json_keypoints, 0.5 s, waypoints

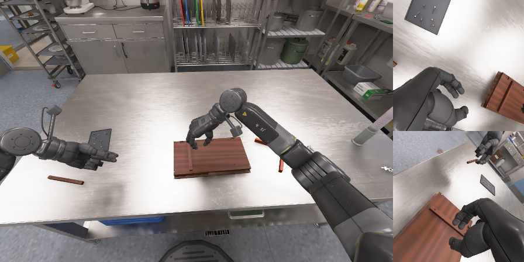R 478 -45 105, 7 -2 -100, -10 99 -3, 22, tips 15 28 124, 24 65 125, 6 66 125, -10 41 66, -21 39 59. L 417 260 138, -8 -92 -38, -47 -30 83, 23, tips 15 -28 124, 23 -66 125, 6 -66 125, -10 -40 66, -21 -39 60. Base. Camera 100 -3 604, 67 -5 -74, -6 -100 1
{"right": {"points": [470.2, -41.9, 224.7, 480.3, -65.7, 105.6, 475.8, -23.7, 104.3], "thumb": [14.6, 28.2, 124.4], "index": [23.6, 65.4, 125.1], "middle": [6.2, 65.6, 125.4], "ring": [-9.9, 40.6, 66.5], "little": [-21.1, 38.8, 59.4]}, "left": {"points": [426.9, 370.7, 183.4, 407.1, 253.7, 155.5, 427.2, 266.7, 119.7], "thumb": [15.2, -28.0, 124.2], "index": [23.3, -66.1, 124.9], "middle": [5.9, -66.1, 125.2], "ring": [-9.9, -40.0, 66.1], "little": [-21.5, -39.5, 59.7]}, "base": [0.0, 0.0, 0.000]}

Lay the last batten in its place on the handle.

{"right": {"points": [423.7, -192.7, 265.0, 429.3, -217.6, 145.9, 425.7, -175.6, 144.4], "thumb": [14.8, 28.5, 124.3], "index": [23.6, 65.6, 125.1], "middle": [6.4, 65.5, 124.9], "ring": [-9.9, 40.6, 66.6], "little": [-21.1, 38.9, 59.8]}, "left": {"points": [440.6, 420.8, 197.5, 396.3, 334.3, 123.7, 431.6, 347.2, 100.6], "thumb": [15.3, -27.3, 124.4], "index": [23.3, -66.4, 125.0], "middle": [5.8, -66.4, 125.3], "ring": [-9.9, -40.0, 66.3], "little": [-21.4, -39.5, 59.8]}}
